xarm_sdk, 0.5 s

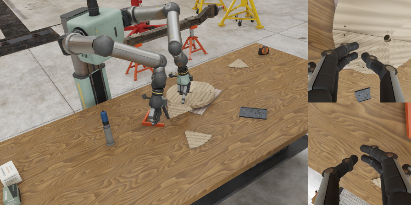R 594 -226 877, 0 -34 -94, -4 94 -34, 5, tips 0 -12 145, 23 10 147, 0 10 146, -23 98 133. L 578 125 860, -1 18 -98, -6 98 18, 6, tips 0 13 145, 23 -11 146, 0 -11 146, -23 -100 132. Base. Camera 1412 -1203 1801, -54 65 -53, 81 58 -11
right.set_servo_cartesian([594.2, -226.2, 876.9, -160.2, -0.6, -178.0])
right.set_gripper_position(35)
right.move_thumb(0.0, -12.4, 144.8)
right.move_index(23.0, 10.5, 146.5)
right.move_middle(0.0, 10.5, 146.4)
right.move_ring(-23.0, 97.9, 133.4)
left.set_servo_cartesian([577.9, 124.8, 859.7, 169.5, 0.1, -176.4])
left.set_gripper_position(39)
left.move_thumb(0.0, 12.6, 144.8)
left.move_index(23.0, -10.8, 146.3)
left.move_middle(0.0, -10.9, 146.3)
left.move_ring(-23.0, -99.7, 131.9)
base.move(0.0, 0.0, 0.0)

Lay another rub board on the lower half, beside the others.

right.set_servo_cartesian([593.9, -221.7, 877.6, -161.0, -0.4, -177.3])
right.set_gripper_position(38)
right.move_thumb(0.0, -12.2, 145.1)
right.move_index(23.0, 10.8, 146.7)
right.move_middle(0.0, 10.8, 146.5)
right.move_ring(-23.0, 112.9, 116.4)
left.set_servo_cartesian([577.3, 120.0, 860.5, 170.1, 0.1, -177.0])
left.set_gripper_position(42)
left.move_thumb(0.0, 12.9, 144.4)
left.move_index(23.0, -10.9, 146.2)
left.move_middle(0.0, -11.0, 146.2)
left.move_ring(-23.0, -113.8, 114.7)
base.move(-19.1, 67.9, 11.0)
